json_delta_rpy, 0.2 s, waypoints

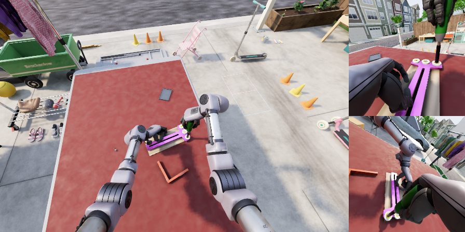R 598 -83 930, -4 1 -100, 14 99 1, 26, tips 15 25 125, 22 66 126, 5 66 126, -11 40 63, -27 37 57. L 603 65 781, -10 -50 -86, -90 41 -13, 5, tips 16 -33 108, 22 -61 110, 5 -44 74, -11 -40 66, -27 -38 60. Base. Head 0 58. Camera 229 0 1627, 53 0 -85, 0 -100 0

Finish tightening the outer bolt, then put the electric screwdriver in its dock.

{"right": {"position": {"x": 0.0, "y": 0.0, "z": 9.0}, "rotation": {"roll": 0.0, "pitch": -0.1, "yaw": 0.1}, "grip": 0.11, "thumb": {"thumb_x": 2.0, "thumb_y": 20.0, "thumb_z": -5.0}, "index": {"index_x": -1.0, "index_y": -9.0, "index_z": -2.0}, "middle": {"middle_x": 0.0, "middle_y": -9.0, "middle_z": -3.0}, "ring": {"ring_x": 0.0, "ring_y": 0.0, "ring_z": -3.0}, "little": {"little_x": -0.4, "little_y": 0.5, "little_z": -1.5}}, "left": {"position": {"x": -1.7, "y": 0.1, "z": -2.8}, "rotation": {"roll": -0.1, "pitch": 0.0, "yaw": 0.0}, "grip": 0.08, "thumb": {"thumb_x": -2.0, "thumb_y": 2.3, "thumb_z": 1.4}, "index": {"index_x": -0.1, "index_y": -0.2, "index_z": 0.1}, "middle": {"middle_x": 0.0, "middle_y": 0.0, "middle_z": 0.1}, "ring": {"ring_x": 0.0, "ring_y": 0.0, "ring_z": 0.1}, "little": {"little_x": 0.0, "little_y": 0.0, "little_z": 0.1}}, "head": {"pan": 0.2, "tilt": 0.0}}
